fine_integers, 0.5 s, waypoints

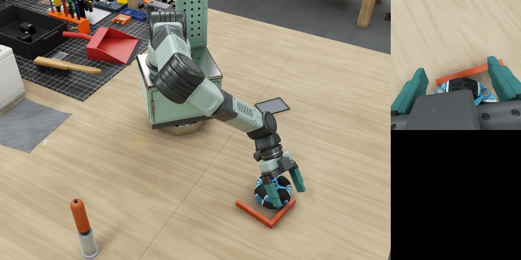R 502 207 65, 67 21 -72, 39 -92 10, 94. Camera 1254 -290 1082, -72 20 -66, 27 96 0
50232,20700,6460,-27843,-6235,-11573,9400

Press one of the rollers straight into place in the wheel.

50014,20606,8747,-27646,-6449,-11067,9400
